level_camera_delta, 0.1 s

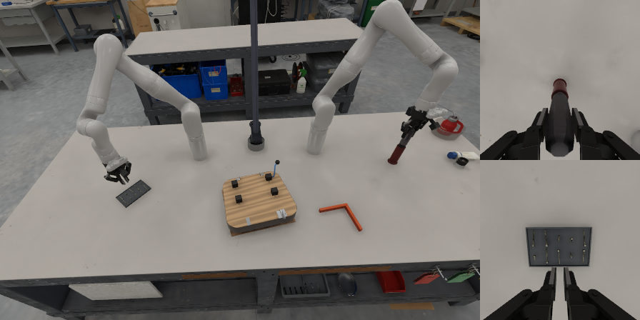R -603 830 726, 1 100 0, -64 0 -77, 11. L 777 736 878, 0 100 -1, -95 0 -30, 37. Camera 929, -3 71 71, 100 5 0

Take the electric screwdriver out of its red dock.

R500500500 L500500500500500500483
